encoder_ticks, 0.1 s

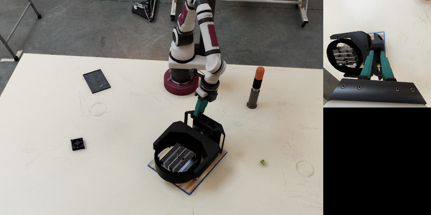R joints -20 18 110 -29 64 -34, 340 85 174, 1 -17 -99, -69 71 -13, 20. Camera 1338 30 1267, -68 -6 -73, -9 100 0
1816,2256,3305,1722,2776,1660,20

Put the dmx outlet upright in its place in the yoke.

1815,2256,3309,1723,2770,1664,14
